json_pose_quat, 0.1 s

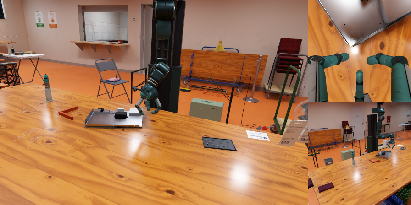R 322 -20 91, -3 -1 -100, -69 72 1, 45, tips 0 -38 145, 23 14 137, -23 13 137. Base. Camera 1263 180 494, -93 -17 -34, -19 98 5
{"arm": {"position": [0.322, -0.020, 0.091], "rotation": [0.014, 0.372, -0.928, 0.000], "gripper": 0.045, "thumb": [0.000, -0.038, 0.145], "index": [0.023, 0.014, 0.137], "middle": [-0.023, 0.013, 0.137]}, "base": [0.000, 0.000, 0.000]}

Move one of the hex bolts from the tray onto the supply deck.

{"arm": {"position": [0.331, 0.033, 0.091], "rotation": [0.007, 0.460, -0.888, -0.004], "gripper": 0.026, "thumb": [0.000, -0.028, 0.137], "index": [0.017, 0.010, 0.136], "middle": [-0.016, 0.009, 0.136]}}
